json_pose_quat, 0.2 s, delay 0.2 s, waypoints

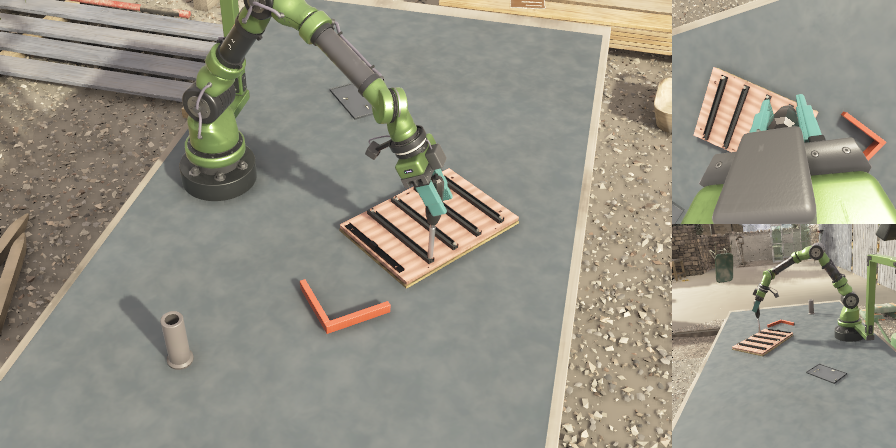R 530 -154 174, 48 -2 -88, -6 -100 -1, 34. Camera 716 -1380 1203, -23 71 -66, 96 29 -2
{"arm": {"position": [0.530, -0.154, 0.174], "rotation": [0.004, 0.969, -0.029, 0.246], "gripper": 0.034}}

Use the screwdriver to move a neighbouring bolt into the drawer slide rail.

{"arm": {"position": [0.530, -0.151, 0.175], "rotation": [-0.034, 0.962, 0.122, 0.243], "gripper": 0.000}}
